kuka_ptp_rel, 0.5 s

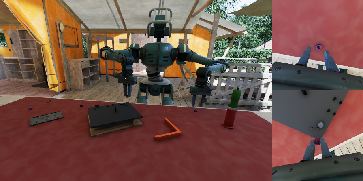R joints 90 36 -96 83 91 -84 67, 531 -190 112, 0 0 -100, -34 -94 0, 18. L joints 68 51 -77 97 76 -87 45, 472 256 49, 0 0 -100, 0 -100 0, 40. Torso joints 336. Base. Camera 1260 -47 370, -95 -12 -30, -13 99 2

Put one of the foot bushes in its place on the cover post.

R: PTP_REL {A1 -0.07, A2 0.11, A3 -0.01, A4 0.10, A5 -0.17, A6 0.18, A7 0.11}
R: GRIP(12.5)
L: PTP_REL {A1 -0.03, A2 -0.17, A3 -0.11, A4 -0.06, A5 -0.19, A6 -0.07, A7 0.23}
